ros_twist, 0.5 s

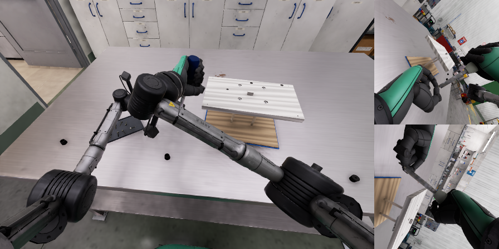R 540 -4 233, 43 -84 -32, 88 47 -4, 0, tips 35 64 103, 20 38 67, 5 36 67, -9 33 63, -22 31 60. L 514 80 117, -69 -72 -3, -72 68 14, 0, tips 18 -40 106, 19 -53 107, 7 -45 63, -10 -43 56, -22 -41 51. Base. Head 6 39. Camera 159 9 490, 65 8 -75, 11 -99 -2

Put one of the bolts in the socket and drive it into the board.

right_twist: {linear: {x: 0.001, y: -0.002, z: 0.005}, angular: {x: 0.00, y: 0.00, z: 0.00}}
right_gripper: {position: 0.000}
right_thumb: {thumb_x: 0.000, thumb_y: 0.000, thumb_z: 0.000}
right_index: {index_x: 0.000, index_y: 0.000, index_z: 0.000}
right_middle: {middle_x: 0.001, middle_y: 0.000, middle_z: 0.002}
right_ring: {ring_x: 0.000, ring_y: 0.000, ring_z: 0.000}
right_little: {little_x: 0.002, little_y: 0.000, little_z: -0.003}
left_twist: {linear: {x: 0.000, y: 0.000, z: 0.000}, angular: {x: 0.00, y: 0.00, z: 0.00}}
left_gripper: {position: 0.000}
left_thumb: {thumb_x: 0.000, thumb_y: 0.000, thumb_z: 0.000}
left_index: {index_x: 0.000, index_y: 0.000, index_z: 0.000}
left_middle: {middle_x: 0.000, middle_y: 0.000, middle_z: 0.000}
left_ring: {ring_x: 0.000, ring_y: 0.000, ring_z: 0.000}
left_little: {little_x: 0.000, little_y: 0.000, little_z: 0.000}
cmd_vel: {linear: {x: 0.000, y: 0.000}, angular: {z: 0.000}}
head: {pan: 0.00, tilt: 0.00}
